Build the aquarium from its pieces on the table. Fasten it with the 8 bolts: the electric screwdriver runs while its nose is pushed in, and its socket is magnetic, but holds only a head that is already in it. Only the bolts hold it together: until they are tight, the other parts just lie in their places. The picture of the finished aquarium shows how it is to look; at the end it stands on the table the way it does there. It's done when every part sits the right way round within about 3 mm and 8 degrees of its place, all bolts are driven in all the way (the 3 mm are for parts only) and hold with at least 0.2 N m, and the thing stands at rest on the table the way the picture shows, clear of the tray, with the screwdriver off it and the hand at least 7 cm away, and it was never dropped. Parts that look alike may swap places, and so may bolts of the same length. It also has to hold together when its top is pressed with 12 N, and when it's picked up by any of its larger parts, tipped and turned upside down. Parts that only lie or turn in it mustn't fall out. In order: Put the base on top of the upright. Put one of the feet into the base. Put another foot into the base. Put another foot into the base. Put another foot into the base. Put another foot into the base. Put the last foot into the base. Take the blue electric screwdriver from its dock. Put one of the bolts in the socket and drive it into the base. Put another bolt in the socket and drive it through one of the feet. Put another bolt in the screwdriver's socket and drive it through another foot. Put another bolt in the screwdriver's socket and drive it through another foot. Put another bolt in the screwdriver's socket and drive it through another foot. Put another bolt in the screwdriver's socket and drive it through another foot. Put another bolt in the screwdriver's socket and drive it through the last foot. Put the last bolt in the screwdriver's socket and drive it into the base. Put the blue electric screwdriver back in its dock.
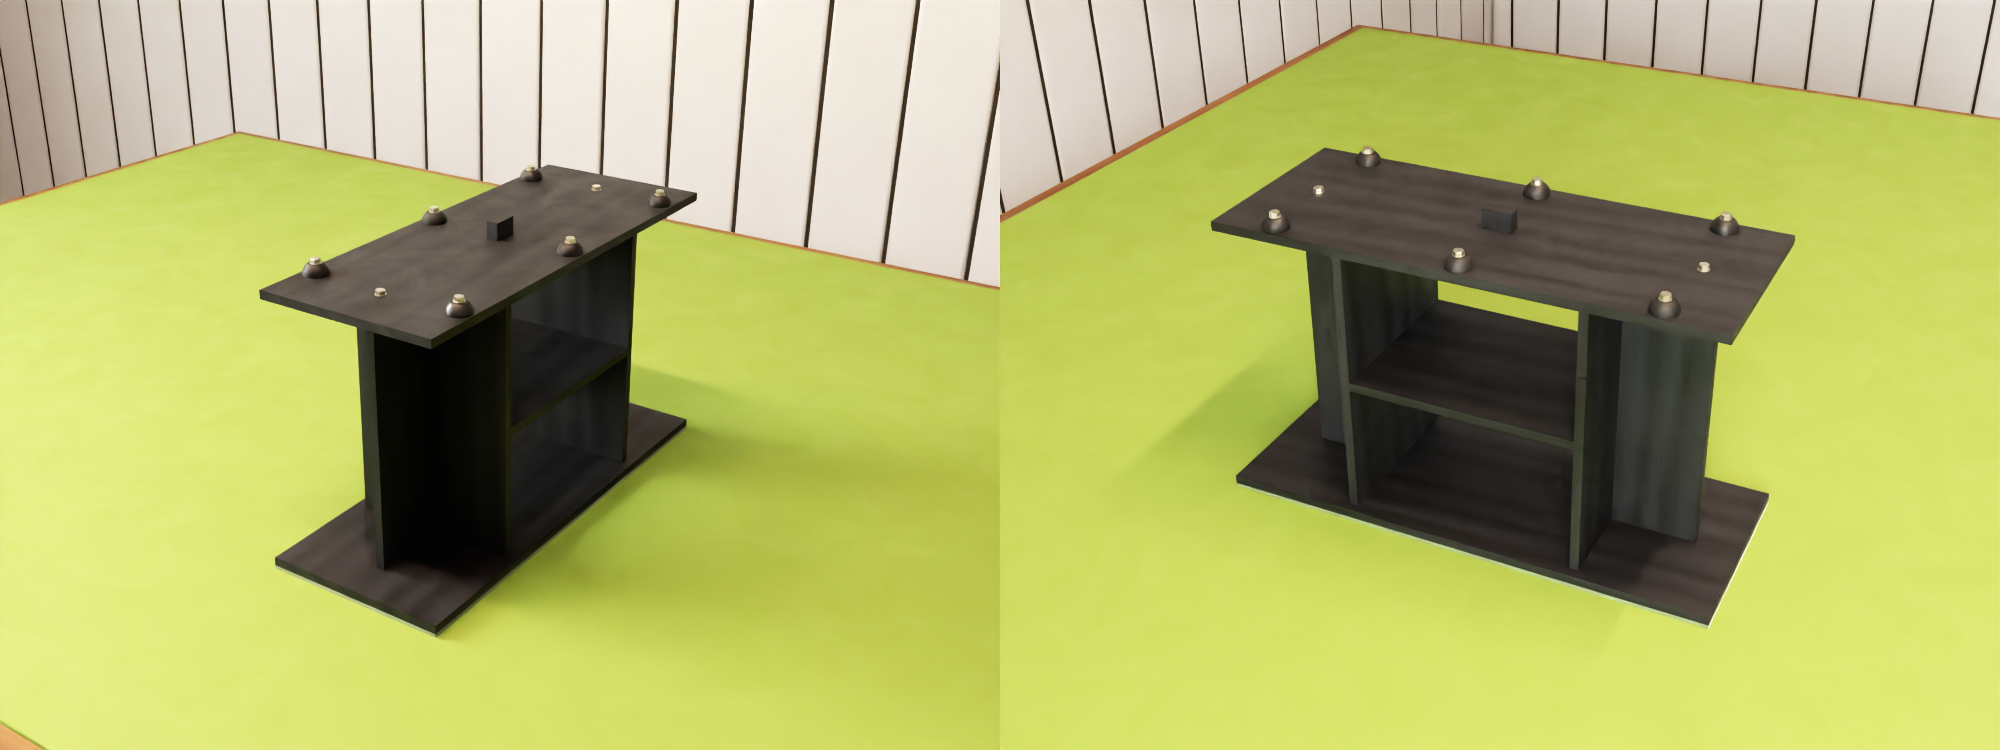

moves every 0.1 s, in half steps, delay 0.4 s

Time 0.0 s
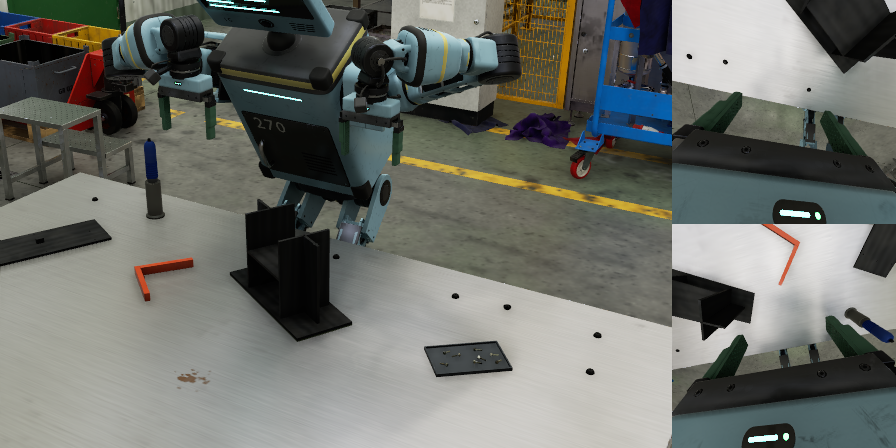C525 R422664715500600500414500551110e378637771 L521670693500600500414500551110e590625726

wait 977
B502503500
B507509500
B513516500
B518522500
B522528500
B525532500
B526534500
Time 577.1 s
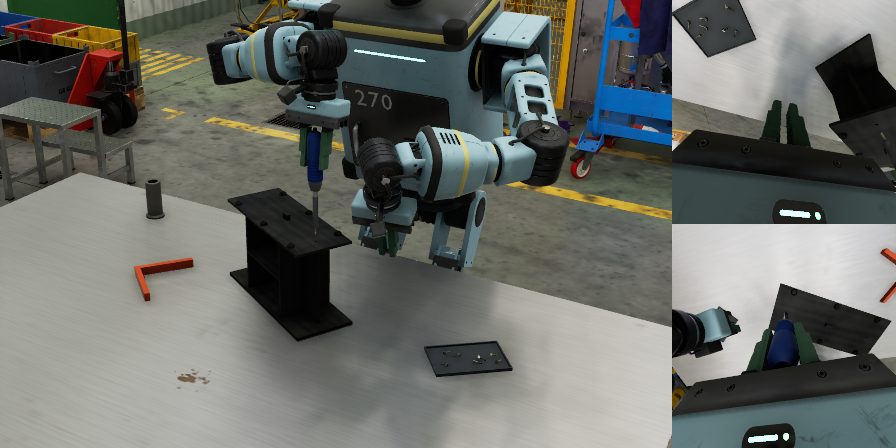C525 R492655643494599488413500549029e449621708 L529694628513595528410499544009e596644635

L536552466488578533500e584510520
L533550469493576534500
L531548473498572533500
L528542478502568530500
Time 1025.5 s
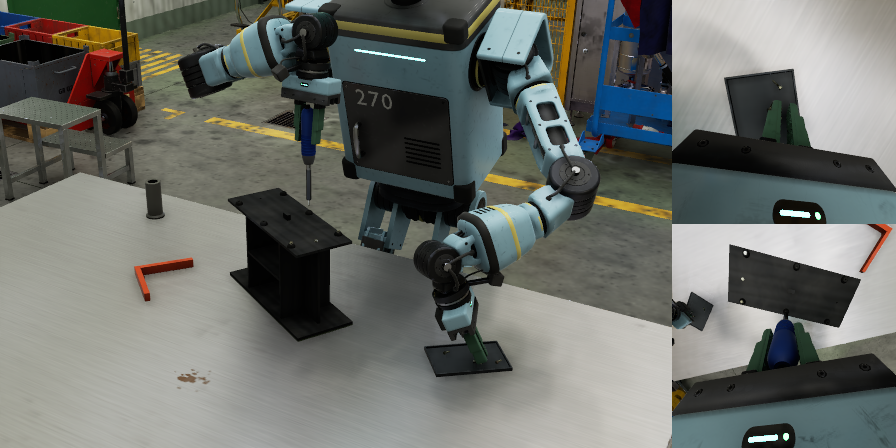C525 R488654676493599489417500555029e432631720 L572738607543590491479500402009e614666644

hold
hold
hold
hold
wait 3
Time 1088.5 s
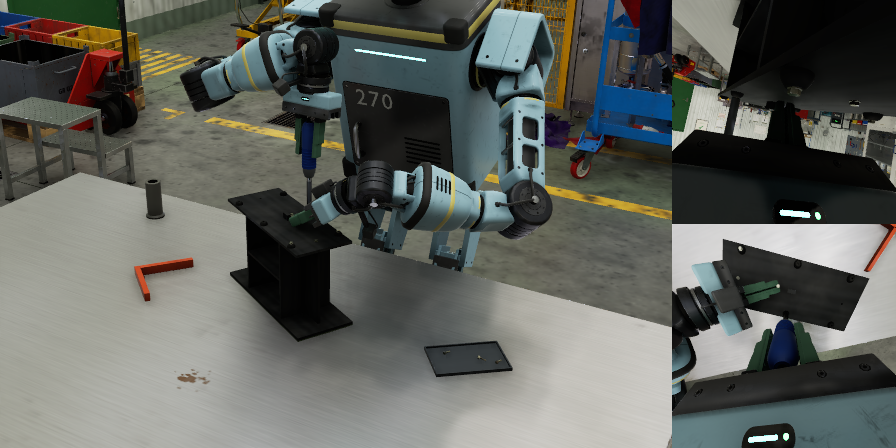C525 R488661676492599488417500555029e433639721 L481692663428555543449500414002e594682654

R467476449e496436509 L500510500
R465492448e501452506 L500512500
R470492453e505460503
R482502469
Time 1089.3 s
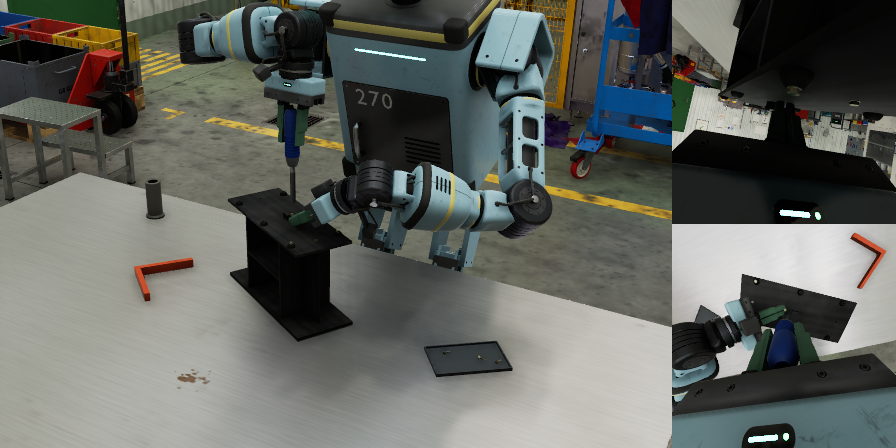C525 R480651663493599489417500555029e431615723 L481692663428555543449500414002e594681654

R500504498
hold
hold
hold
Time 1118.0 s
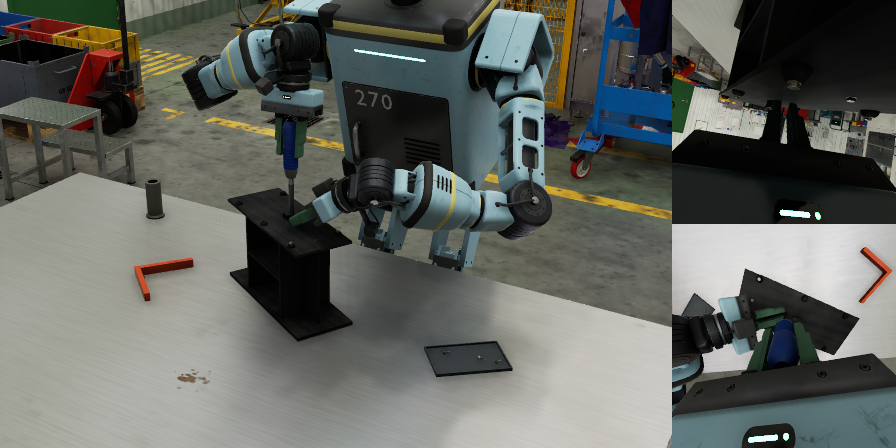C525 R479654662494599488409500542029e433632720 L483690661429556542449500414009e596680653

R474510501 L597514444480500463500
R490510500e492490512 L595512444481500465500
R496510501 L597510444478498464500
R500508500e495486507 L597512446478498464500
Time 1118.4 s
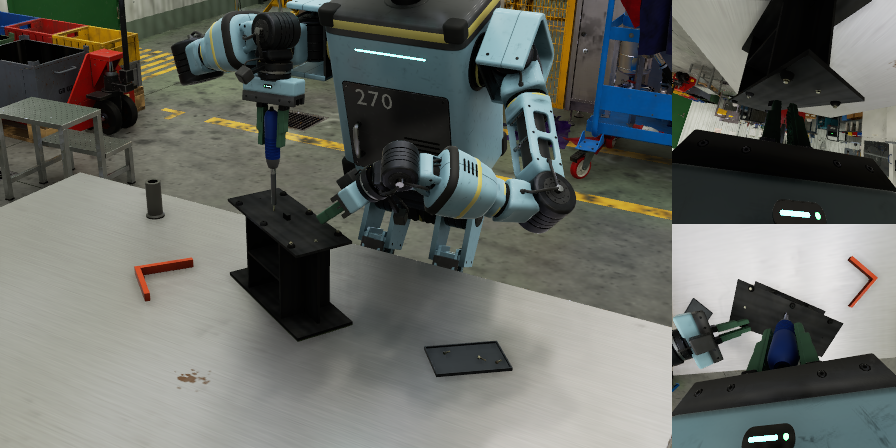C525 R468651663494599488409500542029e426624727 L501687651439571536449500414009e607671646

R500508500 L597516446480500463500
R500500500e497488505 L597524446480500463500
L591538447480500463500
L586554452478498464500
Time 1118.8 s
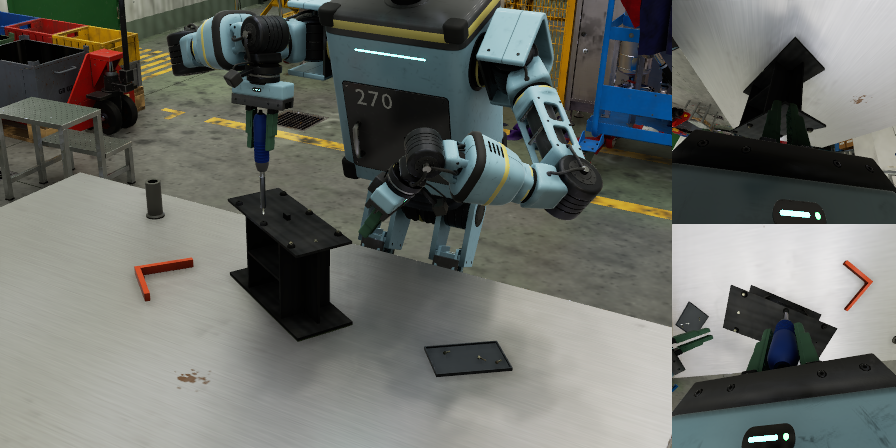C525 R465653663494599487409500542029e425622729 L519689641457587525450500413009e614664644

L577566456478498464500
L573572459480500463500
L571572459481500465500
L573572459481498465500e507504505
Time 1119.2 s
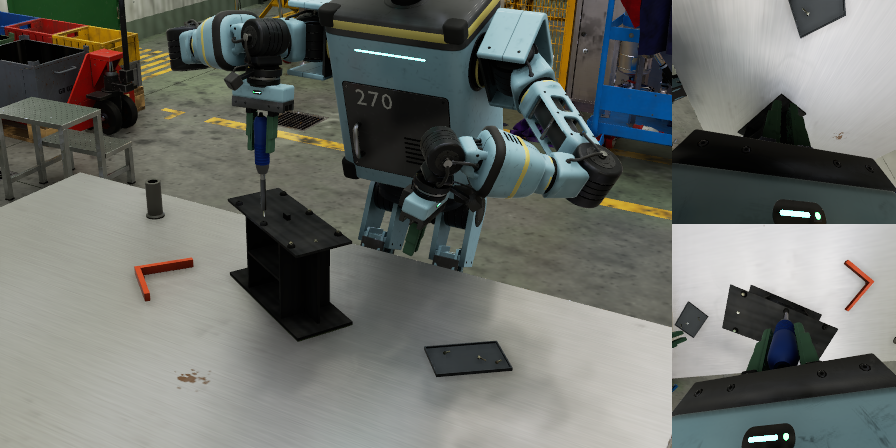C525 R466654663494599488409500542029e424620729 L542696628485599509451501413009e624658643

L572570461480498463500
R500500500 L566570464481500465500
L561578467482500469500
L544574475485500478500
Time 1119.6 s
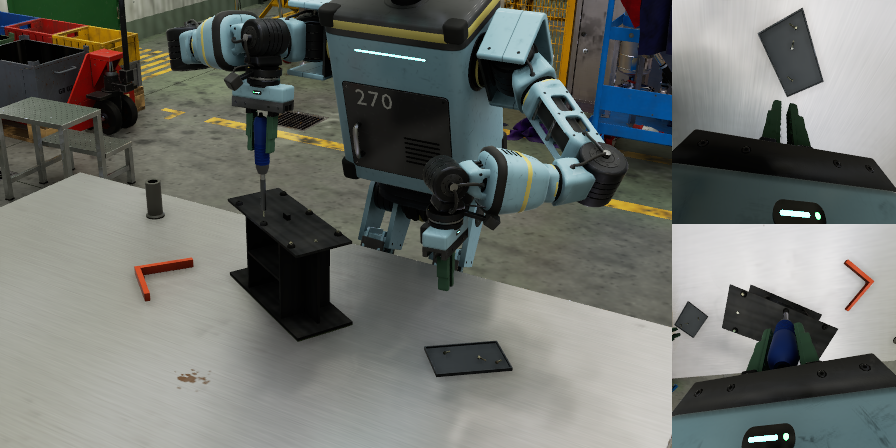C525 R466654663494599488409500542029e424620729 L558711619512599494452501412009e626659644

L526562487493500487500
L507544495
L500532500
L500522500
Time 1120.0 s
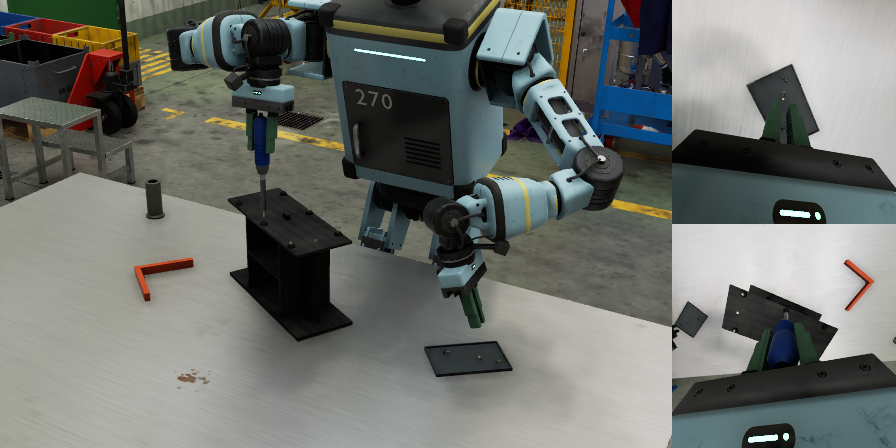C525 R466654663494599488409500542029e424620729 L572727611536592482453501412009e624663646

L500514500498500500500
L500508500e497498496
L500506500
hold
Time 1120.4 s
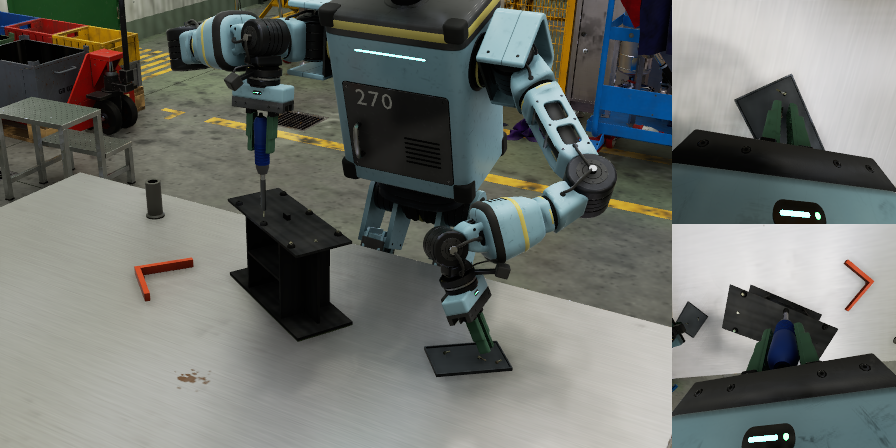C525 R466654663494599488409500542029e424620729 L574736610539590480453501412009e623666647

hold
hold
hold
hold
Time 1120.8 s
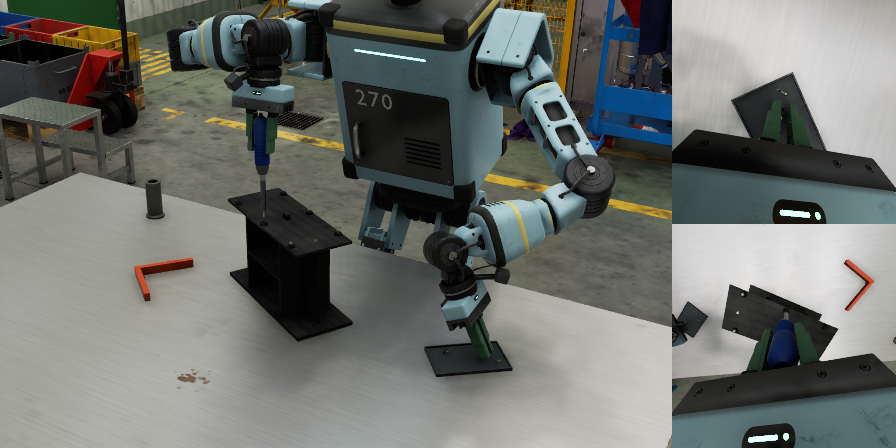C525 R466655663494599488409500542029e424621729 L574738610539590480453501412009e622666647

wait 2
Re505528493
Re509550486
Re513556483
Re515552485
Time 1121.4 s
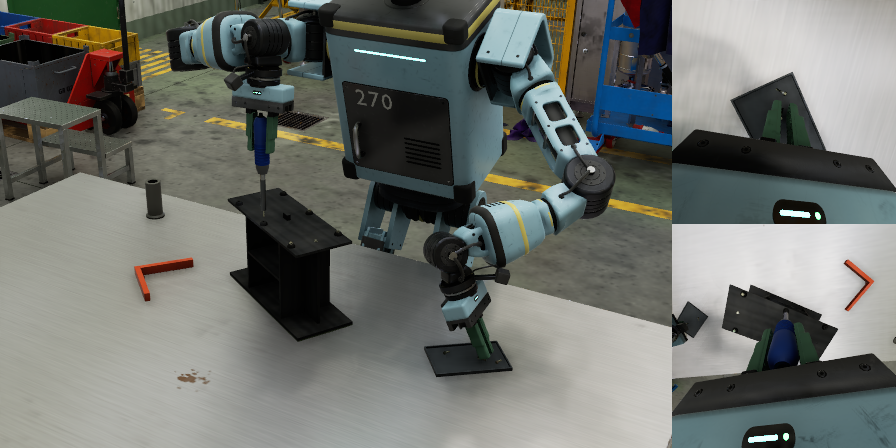C525 R466654663494599488409500542029e424621729 L574737610539590480453500412009e622666647

Re518546486
Re514534489
L500502502
hold
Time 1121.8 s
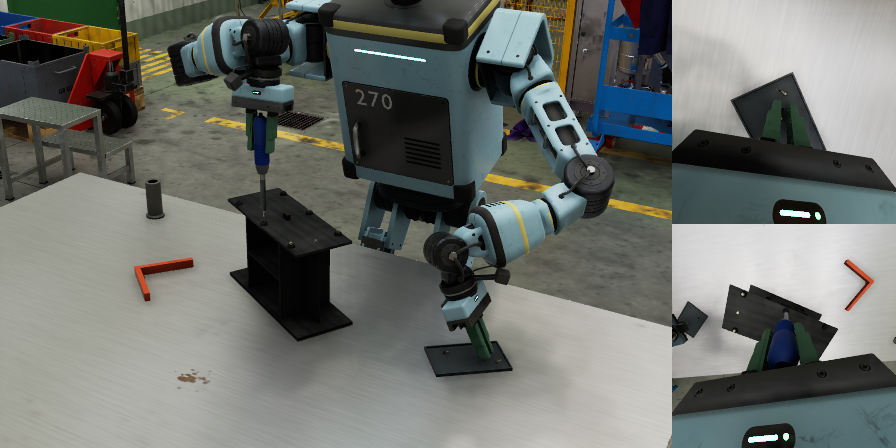C525 R465654663494599488409500542029e426629727 L574738610539590480453501412009e622666647

hold
hold
hold
hold
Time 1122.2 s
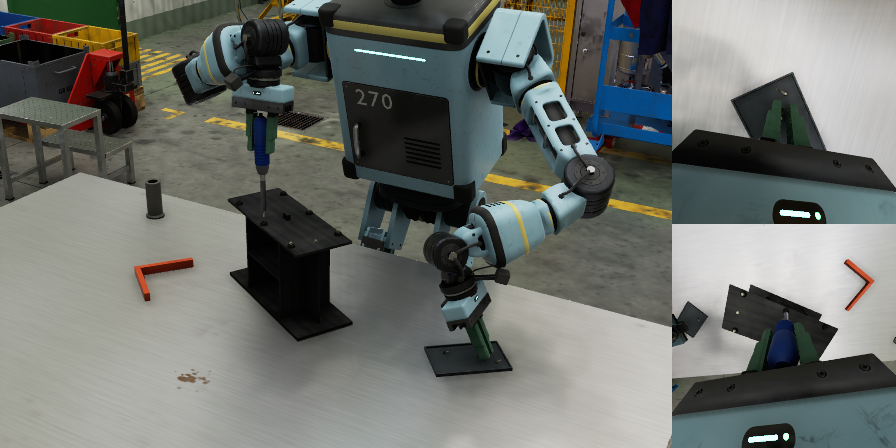C525 R465655663494599488409500542029e429636725 L574738610539590480453501412009e622666647

hold
hold
hold
hold
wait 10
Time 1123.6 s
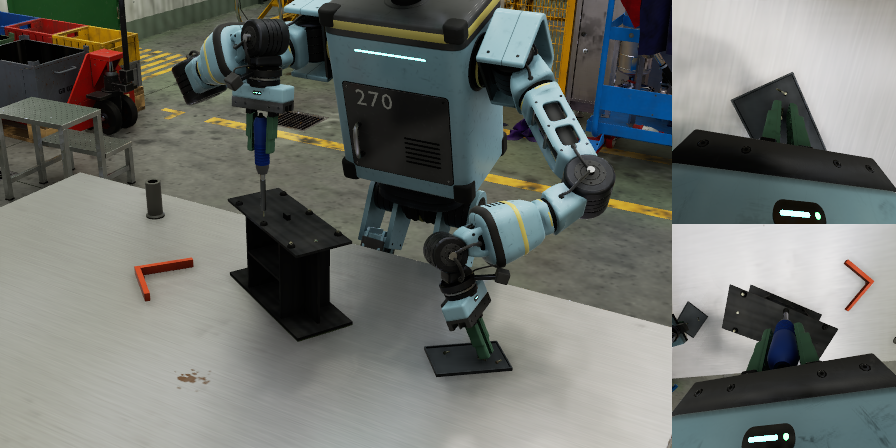C525 R466654663494599488409500542029e429636725 L574738610539590480453500412009e622666647

hold
hold
hold
hold
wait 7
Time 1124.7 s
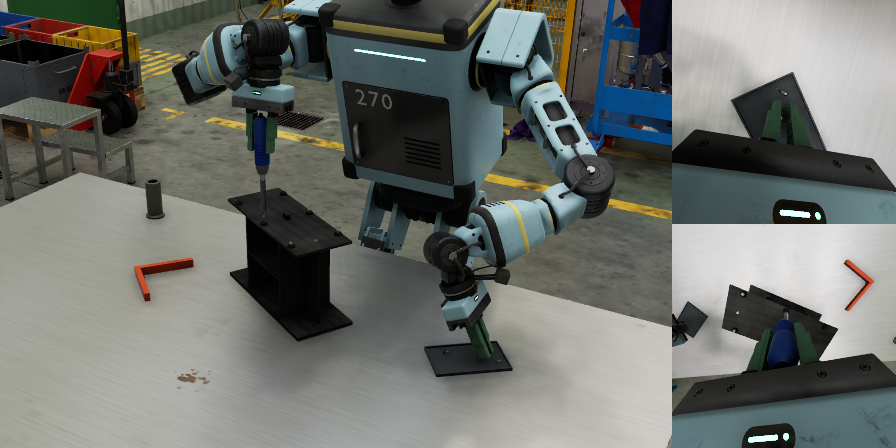C525 R466654663494599488409500542029e429636725 L574738610539590480453500412009e622666647

hold
hold
hold
hold
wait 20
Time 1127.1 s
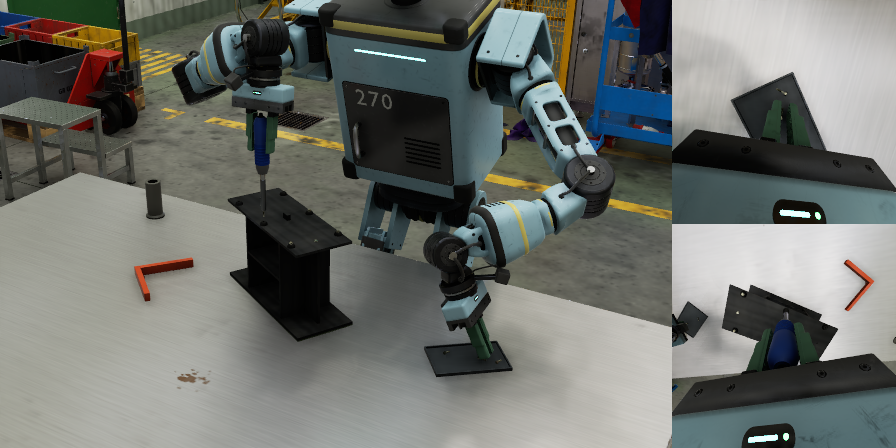C525 R466654663494599488409500542029e429636725 L574738610539590480453500412009e622666647

hold
hold
hold
hold
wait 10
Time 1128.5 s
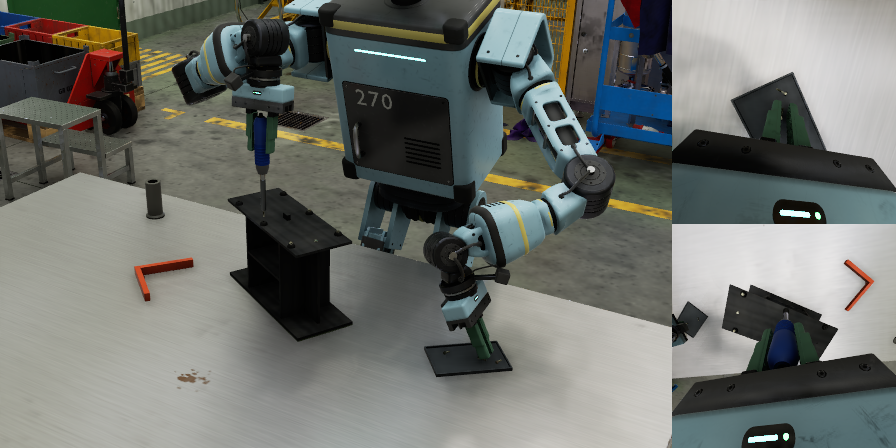C525 R466654663494599488409500542029e429636725 L574738610539590480453500412009e622666647

hold
hold
hold
hold
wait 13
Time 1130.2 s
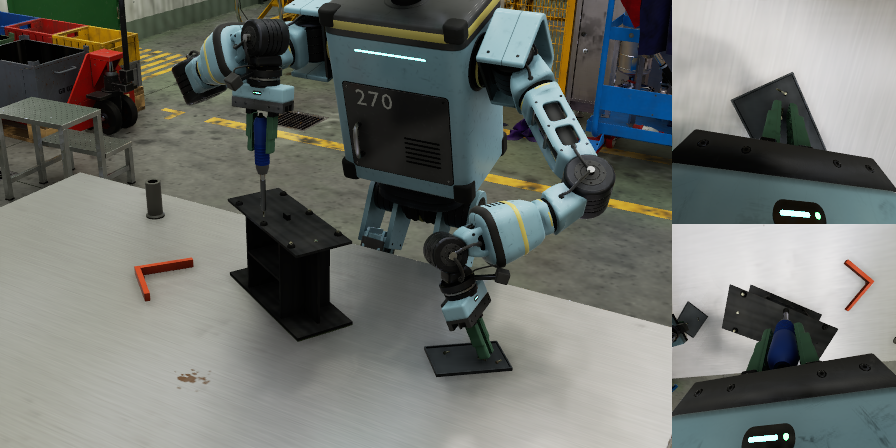C525 R466654663494599488409500542029e429636725 L574738610539590480453500412009e622666647

hold
hold
hold
hold
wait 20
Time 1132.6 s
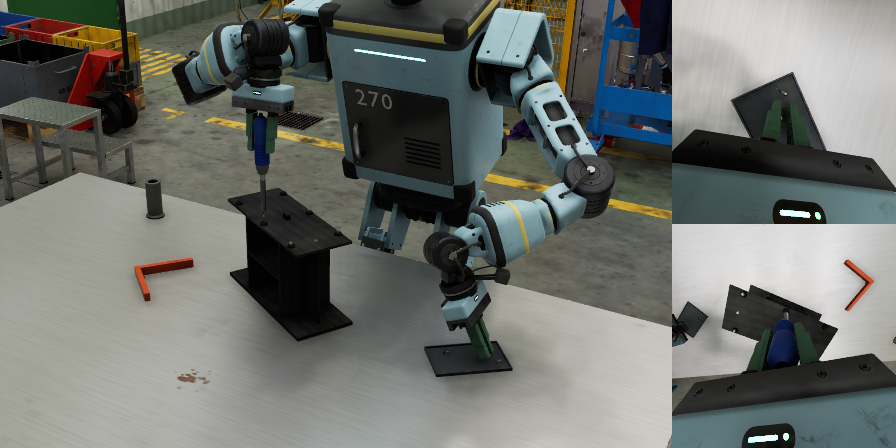C525 R466654663494599488409500542029e429636725 L574738610539590480453500412009e622666647

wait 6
R500500500
R500502500
R500502500
R500502500
hold
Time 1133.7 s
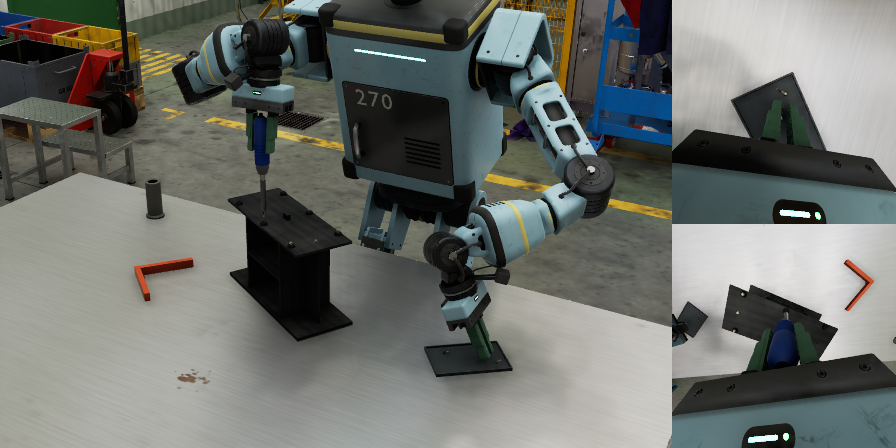C525 R466655663494599488409500542029e429636725 L574738610539590480453500412009e622666647

hold
R500500500
R500502500
hold
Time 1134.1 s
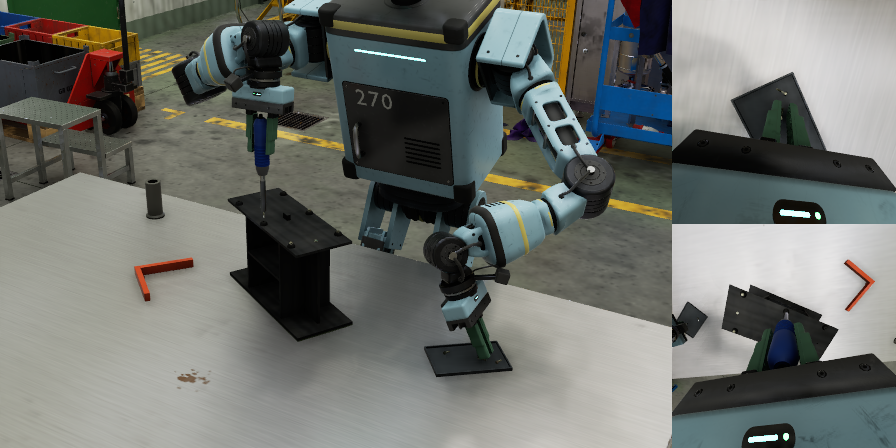C525 R466655663494599488409500542029e429636725 L574738610539590480453500412009e622666647

hold
R500500500
hold
R500502500
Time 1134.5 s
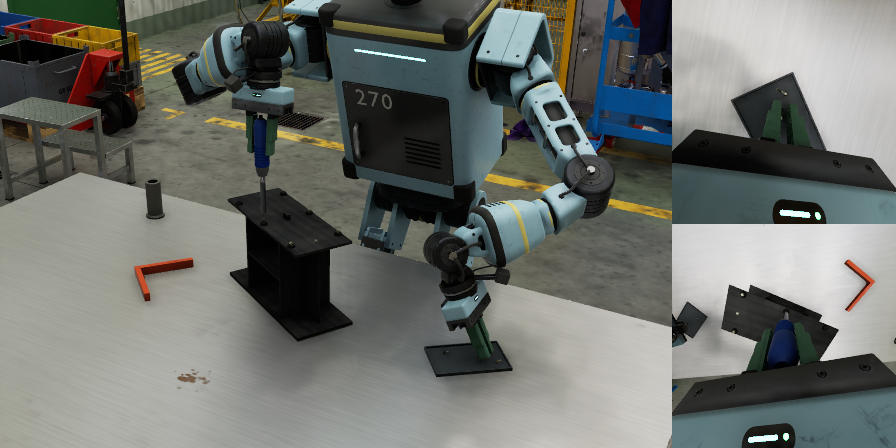C525 R465656663494599488409500542029e429637725 L574738610539590480453500412009e622666647

hold
hold
R500500500
R500502500
hold
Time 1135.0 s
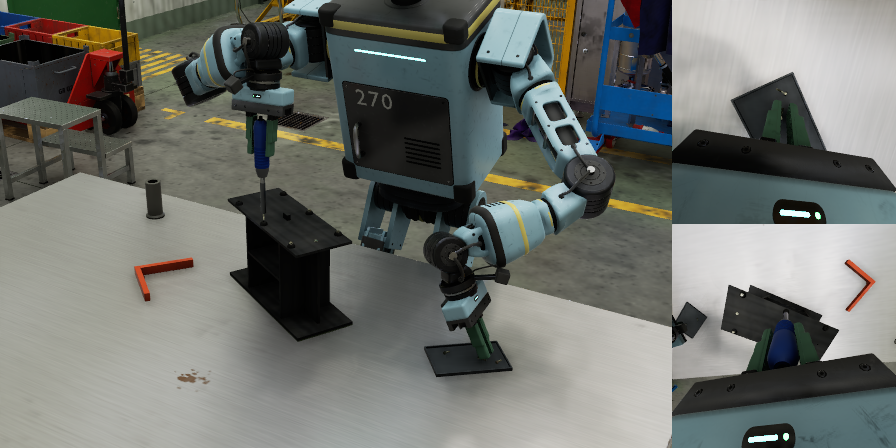C525 R465656663494599488409500542029e428637725 L574738610539590480453500412009e622666647

R500502500
hold
hold
R500500500
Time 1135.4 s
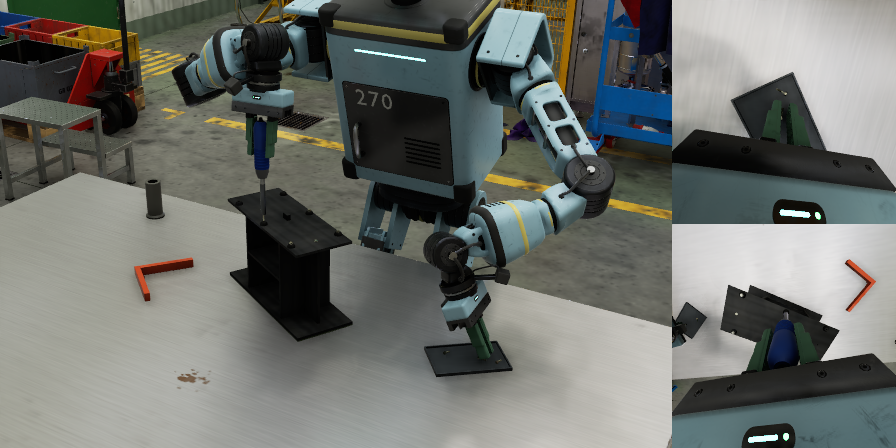C525 R465657663494599488409500542029e428637725 L574738610539590480453500412009e622666647

hold
R500502502
R500502500
hold
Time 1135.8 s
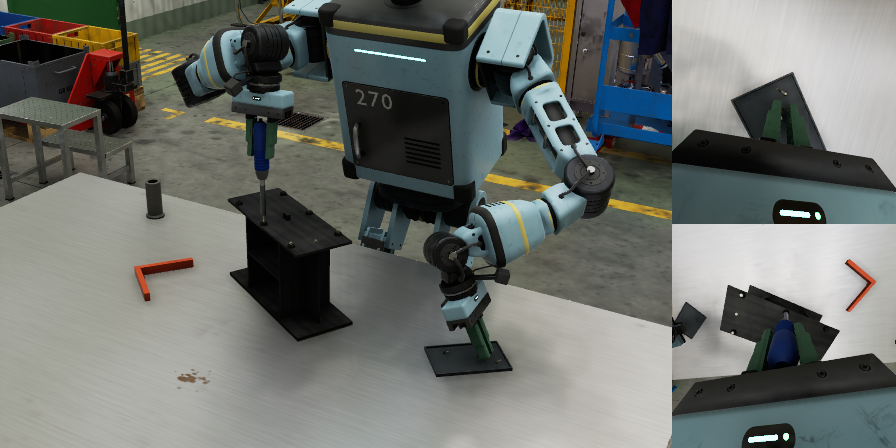C525 R465657662494599488409500542029e428637725 L574738610539590480453500412009e622666647

hold
hold
hold
hold
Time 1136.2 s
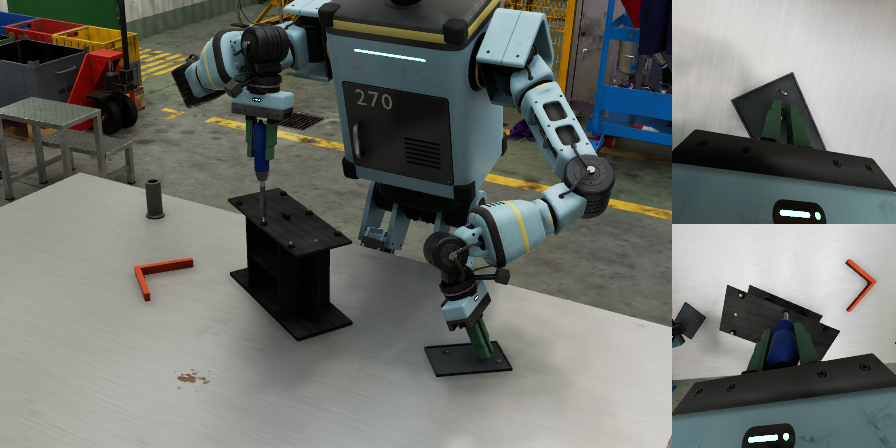C525 R465658662494599488409500542029e428638725 L574738610539590480453500412009e622666647

hold
R500500502
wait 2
Re505510497
hold
R502500498
hold
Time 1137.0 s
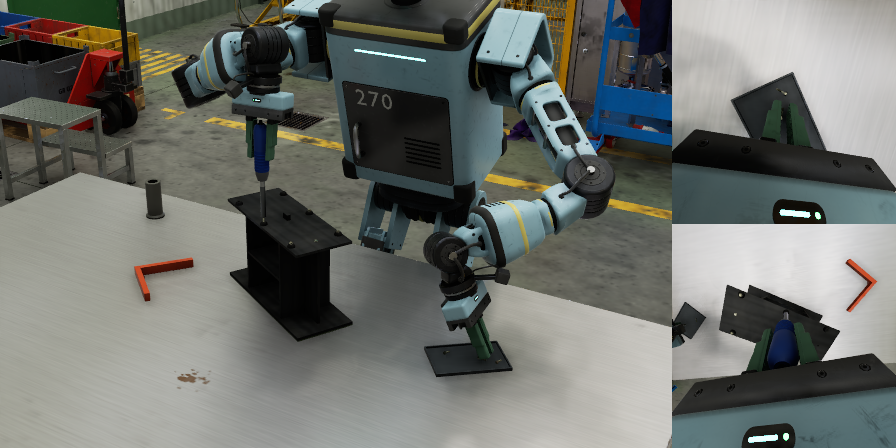C525 R465658663494599488409500542029e428638726 L574738610539590480453500412009e622666647

R500500500
R500502500
hold
hold
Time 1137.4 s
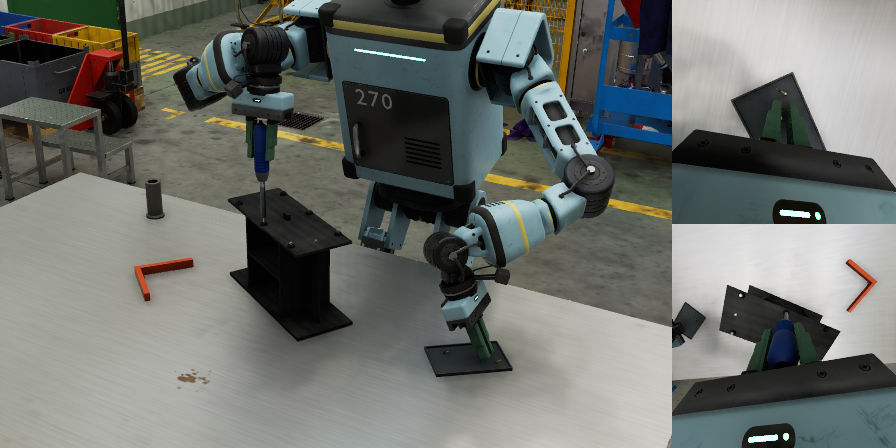C525 R465658662494599488409500542029e429639725 L574738610539590480453500412009e622666647

hold
R500500500
hold
R500502500
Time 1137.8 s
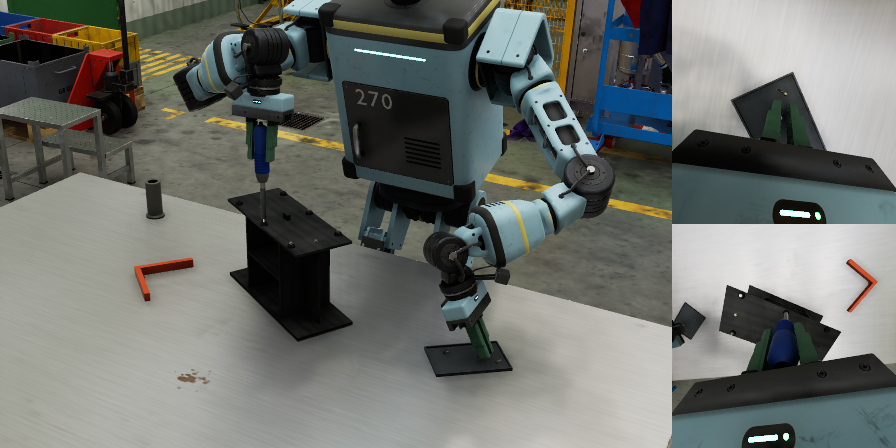C525 R465659662494599488409500542029e429640725 L574738610539590480453500412009e622666647

hold
hold
hold
hold
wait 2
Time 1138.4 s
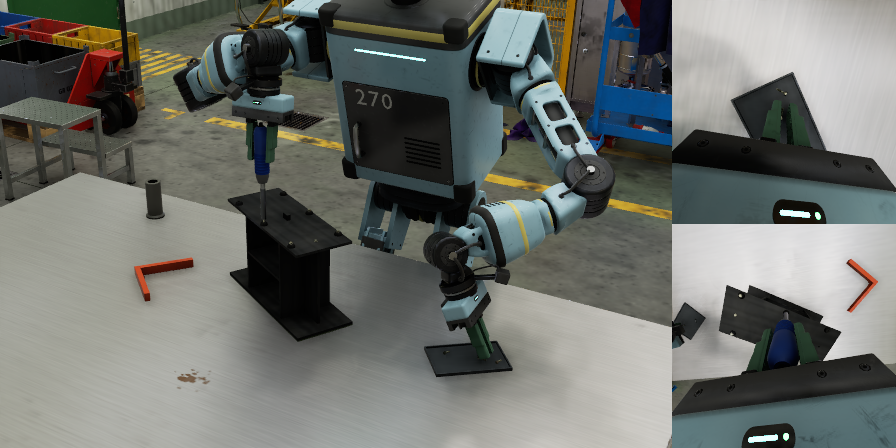C525 R465659662494599488409500542029e429640725 L574738610539590480453500412009e622666647

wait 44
R500500502
R501500504
R501500506
hold
R500500502
hold
R500500500
R500500498
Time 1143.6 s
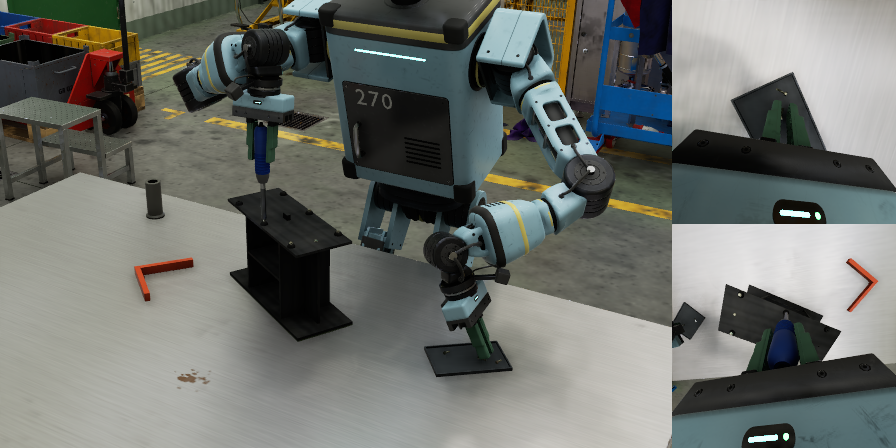C525 R466659663494599487409500542029e429640726 L574738610539590480453500412009e622666647

hold
hold
hold
hold
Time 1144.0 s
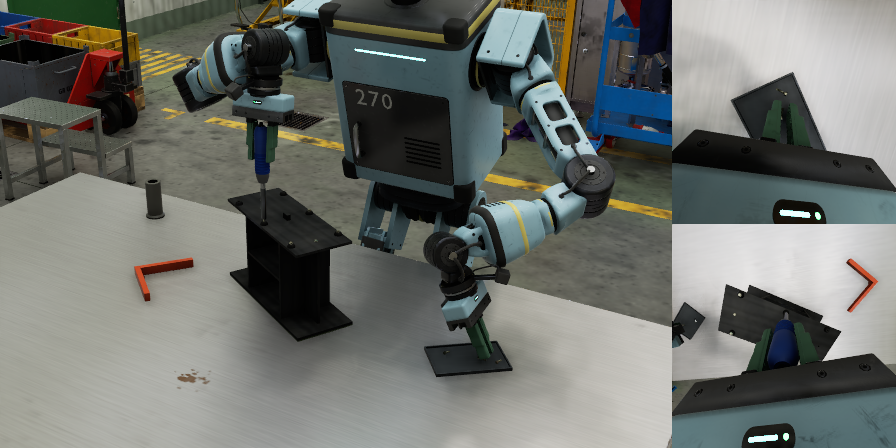C525 R465659663494599487409500542029e429640726 L574738610539590480453500412009e622666647

hold
hold
hold
hold
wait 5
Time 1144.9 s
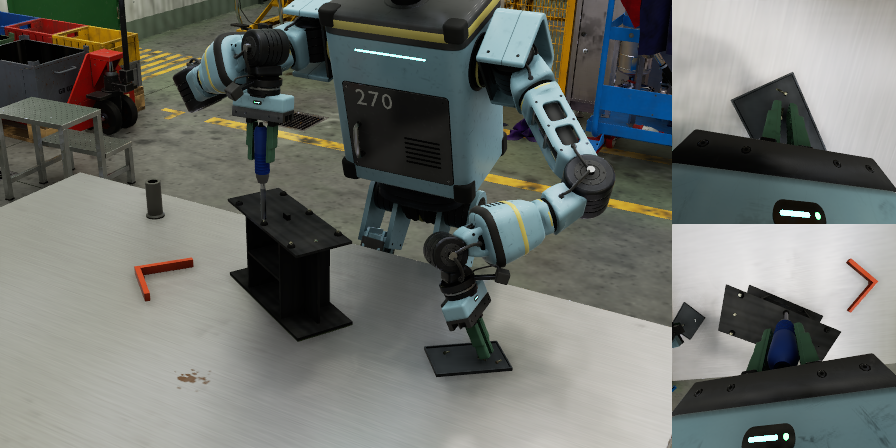C525 R465659663494599488409500542029e429640725 L574738610539590480453500412009e622666647

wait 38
R500502500
R500504500
R500508500
R500510500
hold
hold
hold
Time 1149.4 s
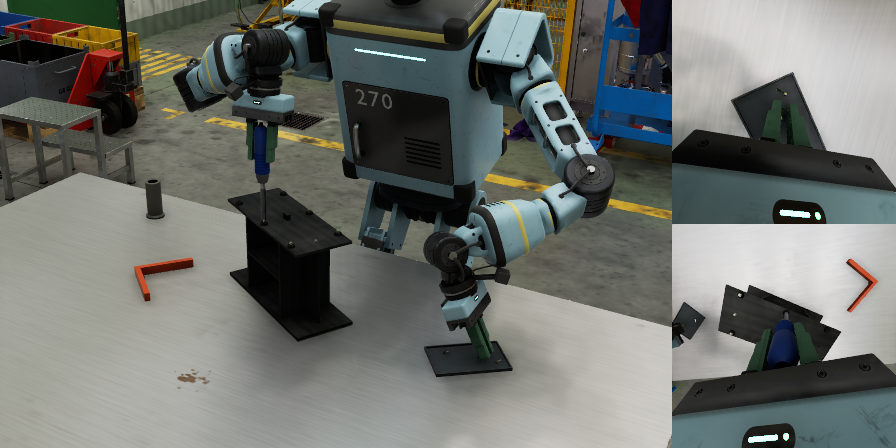C525 R466660663494599488409500542029e429640726 L574737610539590479453500412009e622666647

hold
hold
Re504512499
R500508500
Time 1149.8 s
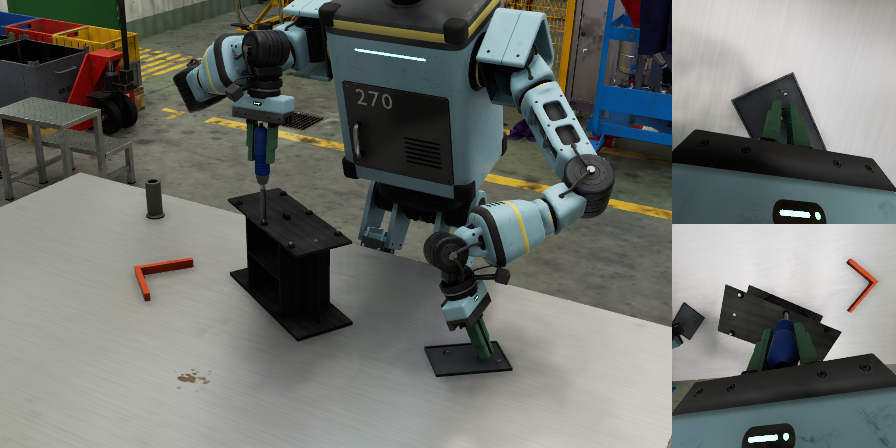C525 R466660663494599487409500542029e429640726 L574738610539590480453500412009e622666647

R500510500
hold
hold
R500510498
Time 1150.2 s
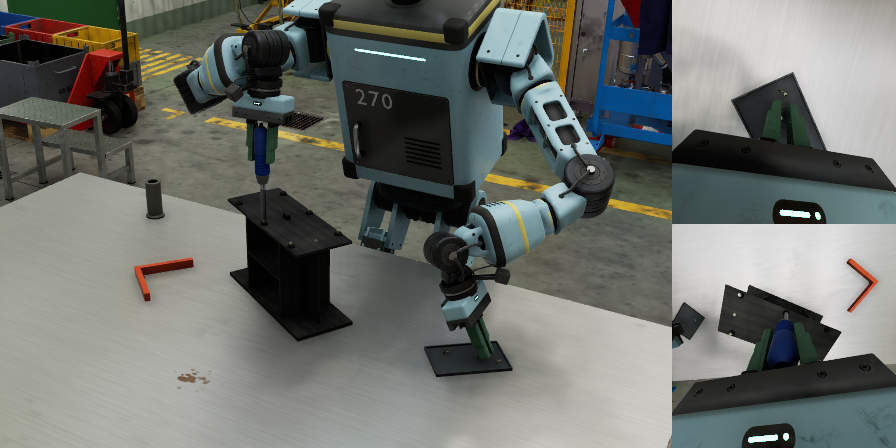C525 R466660663494599487409500542029e429641725 L574738610539590480453500412009e622666647

hold
hold
R500508500
R500510500
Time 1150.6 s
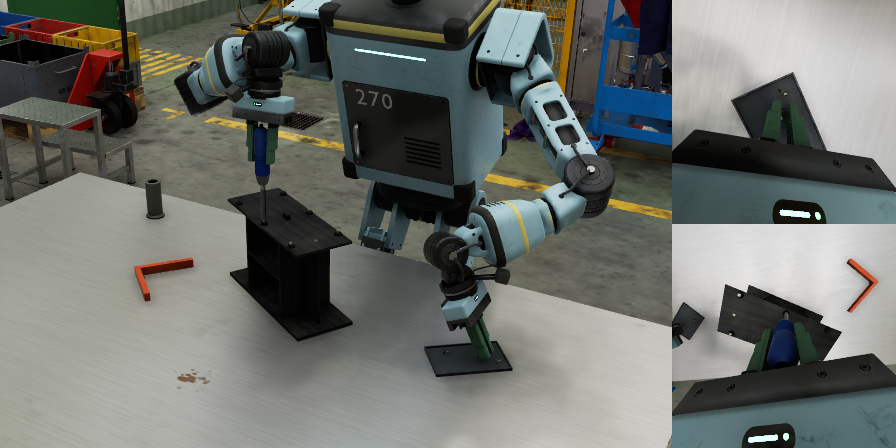C525 R466660663494599487409500542029e429642725 L574738610539590480453500412009e622666647

hold
hold
hold
R500510500
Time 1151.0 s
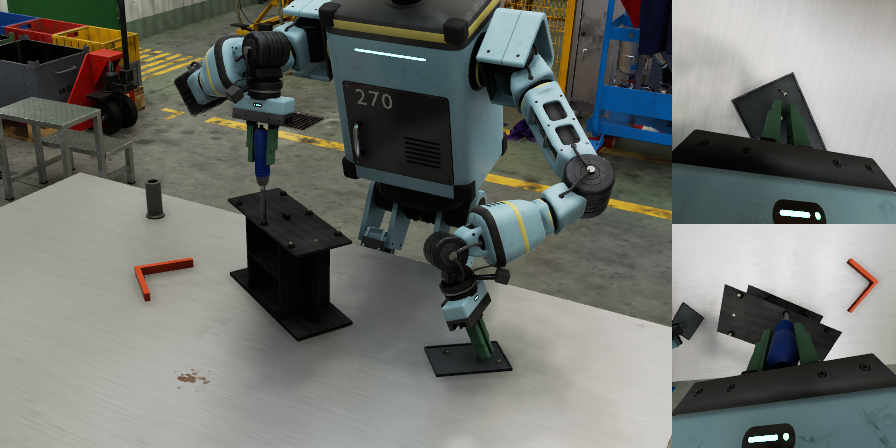C525 R466660663494599488409500542029e430642725 L574738610539590480453500412009e622666647

hold
hold
hold
R500510498
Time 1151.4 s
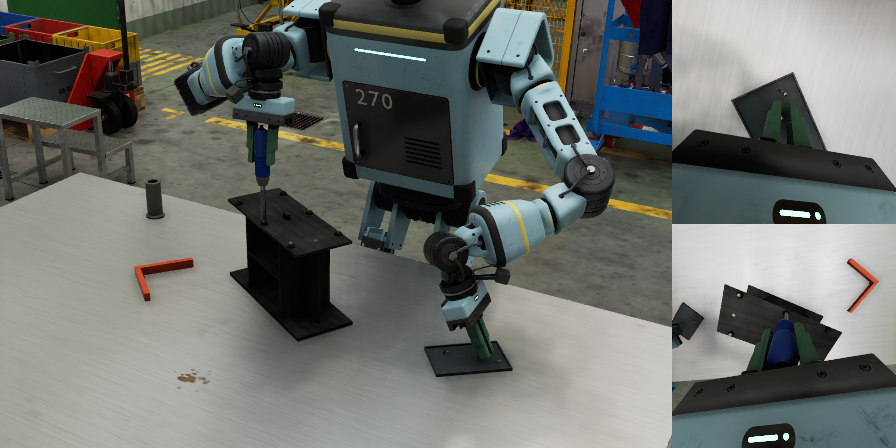C525 R466661663494599488409500542029e429642725 L574738610539590480453500412009e622666647

hold
hold
R500510500
hold
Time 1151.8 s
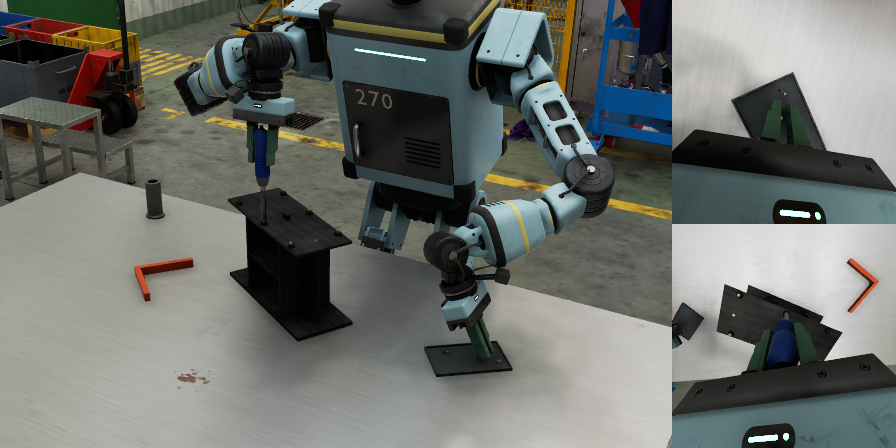C525 R466661663494599487409500542029e429642725 L574738610539590480453500412009e622666647

hold
hold
hold
R500510500
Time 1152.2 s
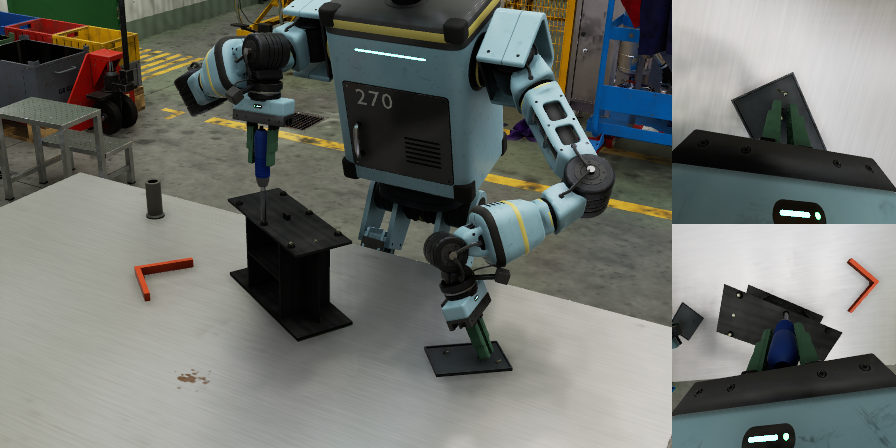C525 R466661663494599488409500542029e429642725 L574738610539590479453500412009e622666647

hold
hold
R500510498
hold
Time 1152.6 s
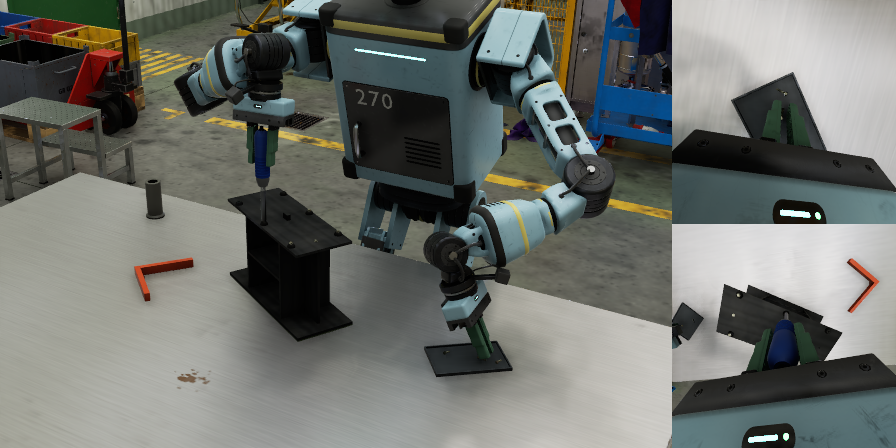C525 R466661663494599488409500542029e429642725 L574738610539590480453500412009e622666647

R500510500
hold
hold
hold
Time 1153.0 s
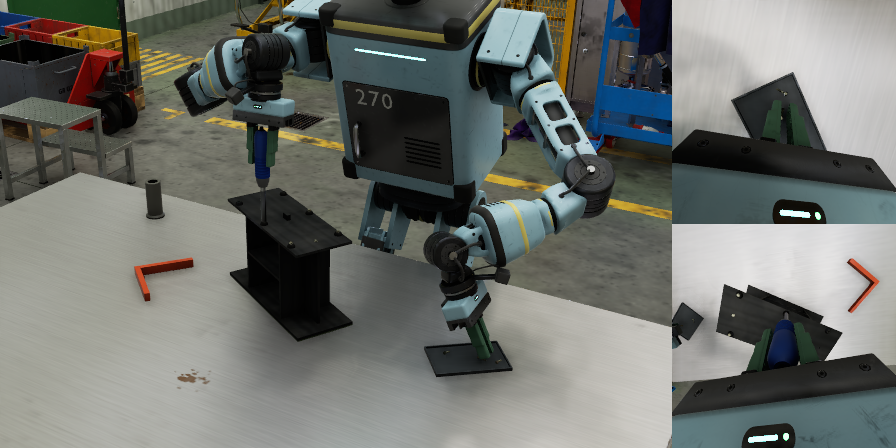C525 R466661663494599488409500542029e429642726 L574737610539590479453500412009e622666647

R500510498
hold
R500510500
hold
